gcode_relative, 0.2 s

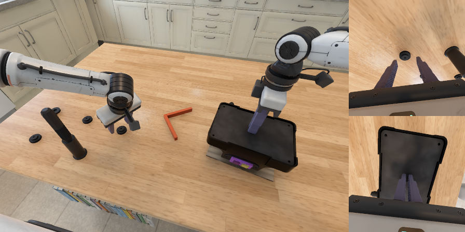R 530 -133 134, 0 -1 -100, -99 17 0, 7. L 489 329 51, 21 37 -91, -86 50 0, 58. Base. Head 15 47. Camera 147 20 541, 66 18 -73, 26 -97 0

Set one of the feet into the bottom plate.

T1 G91 G1 X0.0 Y0.0 Z0.0 A0.0 B0.0 C0.0 S0.0
